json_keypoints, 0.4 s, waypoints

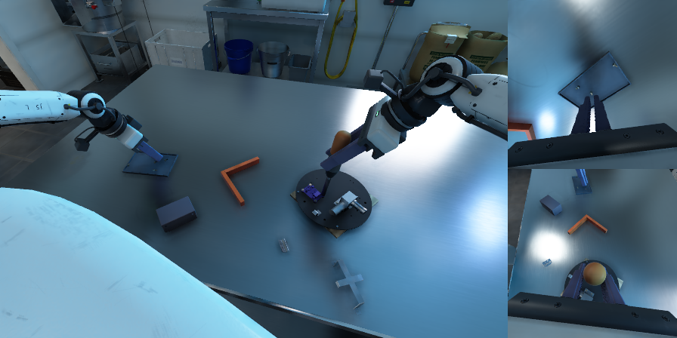R 568 105 922, -4 50 -87, 100 9 1, 34. L 424 601 788, 39 -4 -92, 11 99 1, 9. Base. Head 33 47. Camera 136 42 1319, 57 37 -74, 54 -84 0
{"right": {"points": [572.1, 45.6, 1026.0, 540.9, 102.9, 921.7, 594.7, 107.6, 922.2]}, "left": {"points": [377.3, 605.5, 897.9, 426.0, 615.5, 787.7, 422.8, 586.4, 787.5]}, "base": [0.0, 0.0, 0.000], "head": [0.571, 0.829]}

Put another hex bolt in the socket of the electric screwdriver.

{"right": {"points": [571.0, 46.7, 1018.5, 556.2, 105.7, 914.6, 576.1, 107.4, 914.7]}, "left": {"points": [374.8, 604.9, 888.5, 425.1, 615.6, 779.0, 422.4, 586.1, 778.9]}, "base": [0.0, 0.0, -0.001], "head": [0.569, 0.829]}
